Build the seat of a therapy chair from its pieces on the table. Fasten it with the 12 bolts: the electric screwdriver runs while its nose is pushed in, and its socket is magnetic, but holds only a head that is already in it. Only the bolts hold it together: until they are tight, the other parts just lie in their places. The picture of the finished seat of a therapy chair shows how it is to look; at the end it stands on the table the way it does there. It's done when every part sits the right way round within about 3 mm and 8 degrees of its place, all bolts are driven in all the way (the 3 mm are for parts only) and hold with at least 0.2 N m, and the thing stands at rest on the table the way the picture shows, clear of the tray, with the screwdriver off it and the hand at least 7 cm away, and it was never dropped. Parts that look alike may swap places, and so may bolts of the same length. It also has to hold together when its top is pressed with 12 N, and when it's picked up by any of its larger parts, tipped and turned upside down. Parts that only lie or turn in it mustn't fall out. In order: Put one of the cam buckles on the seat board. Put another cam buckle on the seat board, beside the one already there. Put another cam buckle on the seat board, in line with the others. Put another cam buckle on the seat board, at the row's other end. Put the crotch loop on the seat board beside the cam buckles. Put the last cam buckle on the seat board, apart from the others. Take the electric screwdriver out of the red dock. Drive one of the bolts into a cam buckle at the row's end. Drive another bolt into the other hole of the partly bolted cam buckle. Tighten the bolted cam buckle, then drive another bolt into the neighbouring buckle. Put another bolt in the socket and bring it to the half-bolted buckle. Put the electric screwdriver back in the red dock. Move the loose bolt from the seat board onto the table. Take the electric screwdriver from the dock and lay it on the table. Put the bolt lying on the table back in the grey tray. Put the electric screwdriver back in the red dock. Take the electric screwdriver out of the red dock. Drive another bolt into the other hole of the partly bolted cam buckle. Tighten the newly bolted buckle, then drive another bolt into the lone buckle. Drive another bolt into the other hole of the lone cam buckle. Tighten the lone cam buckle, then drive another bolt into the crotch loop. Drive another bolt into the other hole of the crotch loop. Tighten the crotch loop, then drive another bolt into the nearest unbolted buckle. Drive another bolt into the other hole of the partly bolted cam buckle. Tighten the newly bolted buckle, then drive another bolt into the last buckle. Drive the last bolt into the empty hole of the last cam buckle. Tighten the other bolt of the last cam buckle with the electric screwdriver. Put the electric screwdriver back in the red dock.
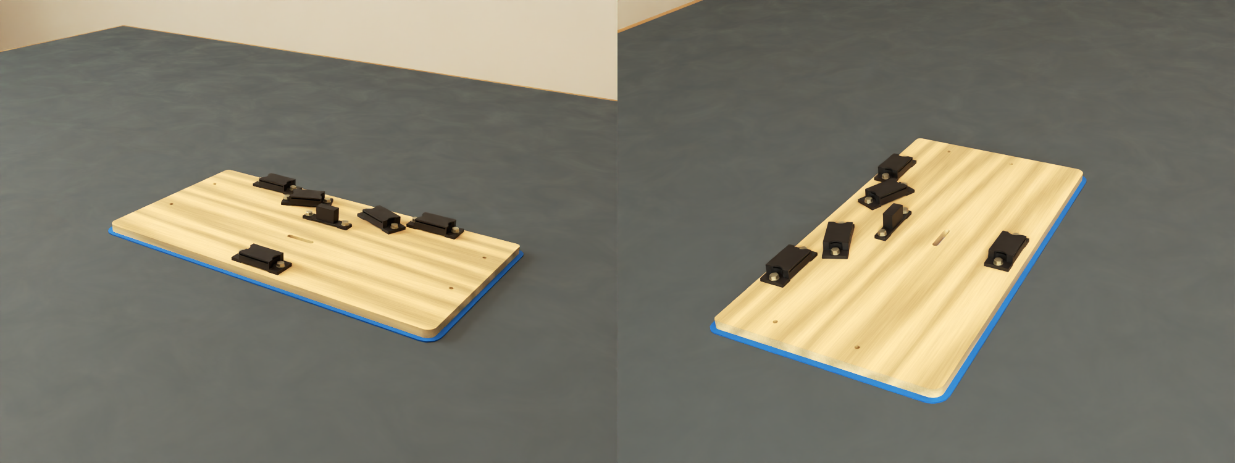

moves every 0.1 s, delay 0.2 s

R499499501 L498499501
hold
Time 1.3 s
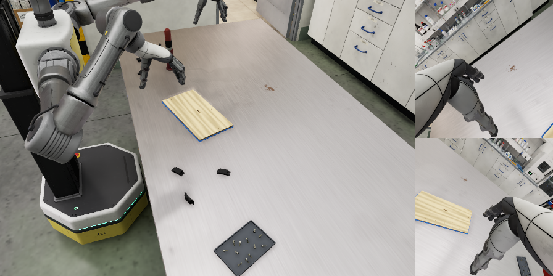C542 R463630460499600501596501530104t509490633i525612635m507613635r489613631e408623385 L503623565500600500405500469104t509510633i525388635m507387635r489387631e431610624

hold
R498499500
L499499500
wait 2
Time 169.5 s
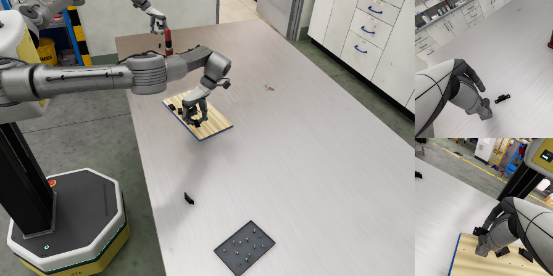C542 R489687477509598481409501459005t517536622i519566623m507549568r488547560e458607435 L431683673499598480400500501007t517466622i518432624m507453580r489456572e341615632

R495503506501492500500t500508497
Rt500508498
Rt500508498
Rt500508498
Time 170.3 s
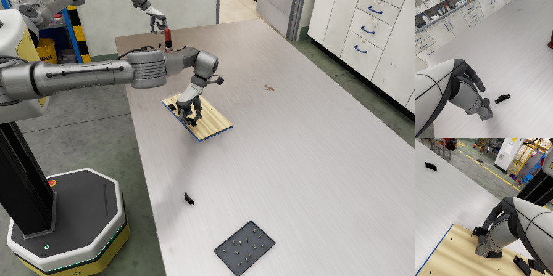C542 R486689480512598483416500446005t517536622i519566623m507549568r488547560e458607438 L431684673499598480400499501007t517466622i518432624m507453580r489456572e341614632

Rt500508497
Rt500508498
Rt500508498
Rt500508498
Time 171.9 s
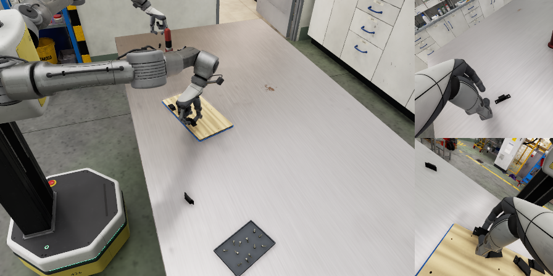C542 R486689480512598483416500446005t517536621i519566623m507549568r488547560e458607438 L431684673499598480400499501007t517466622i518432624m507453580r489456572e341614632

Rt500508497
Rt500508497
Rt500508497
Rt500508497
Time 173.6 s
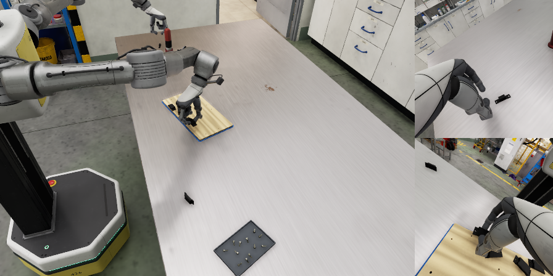C542 R486689480512598483416500446005t517536622i519566623m507549568r488547560e458607438 L431684673499598480400499501007t517466622i518432624m507453580r489456572e341614632

R499508499500501500500t500508498
R499512499500502500500t500508498
R500513499500503500500t500508498
R500511499t500508497
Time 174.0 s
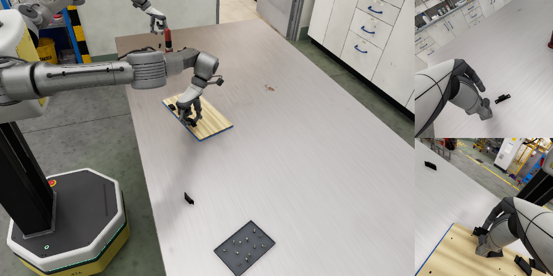C542 R486692480511598482415500447005t517536622i519566623m507549568r488547560e458610439 L431684673499598480400499501007t517466622i518432624m507453580r489456572e341614632

R499507499t500508497
R499503499500500499500t500508497
Rt500508498
Rt500508498
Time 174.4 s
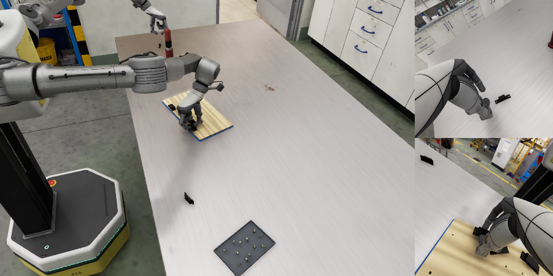C542 R486696480511598482414500449005t517536621i519566623m507549568r488547560e458612439 L431684673499598480400499501007t517466622i518432624m507453580r489456572e341614632

Rt500508498
Rt500508497
Rt500508497
Rt500508497
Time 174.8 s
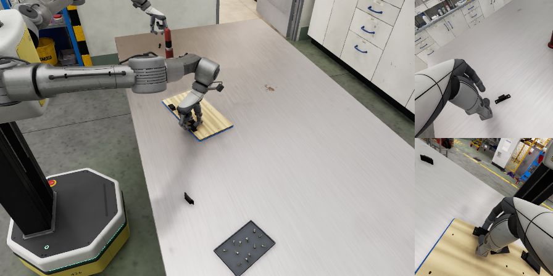C542 R486696480511598482414500449005t517536622i519566623m507549568r488547560e458612439 L431684673499598480400499501007t517466622i518432624m507453580r489456572e341614632

Rt500508497
Rt500507498i501493498
Rt500503499i500497499
Rt500499500i500500499
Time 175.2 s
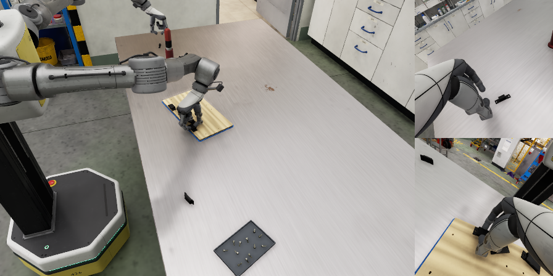C542 R486696480511598482414500449005t517536621i519566623m507549568r488547560e458612439 L431684673499598480400499501007t517466622i518432624m507453580r489456572e341614632

Ri500501500
Rt500499500
Rt500498500i500502500
Rt500497500i500503500m500499502r500499502
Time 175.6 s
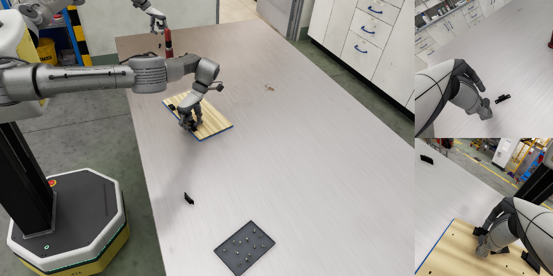C542 R486696480511598482414500449006t517535621i519566623m507549568r488547560e458612439 L431684673499598480400499501007t517466622i518432624m507453580r489456572e341614632

Rt499494500i499506500m500499506r501498506
Rt499494501m500498508r501497507
Rm500499508r501498507
Rm500500506r500499505
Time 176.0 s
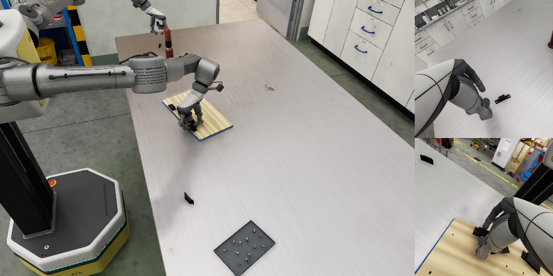C542 R486696480511598482414500449012t517531621i518571623m507548571r489545564e458612439 L431684673499598480400499501007t517466622i518432624m507453580r489456572e341614632

R500497499m500500504r500499504
R500494499
R499489500
R497484502
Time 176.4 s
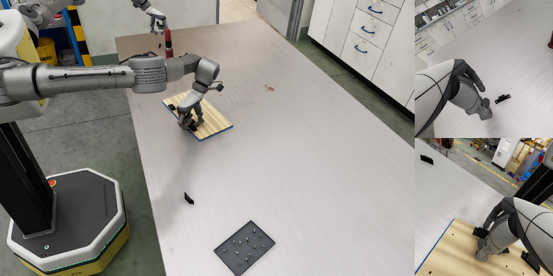C542 R487696480511598482414500449015t516528622i518573623m507547579r489543570e458612439 L431684673499598480400499501007t517466622i518432624m507453580r489456572e341614632

R495480505e499488505
R494479507m500500501 Le505503499
R494484506
R495490504
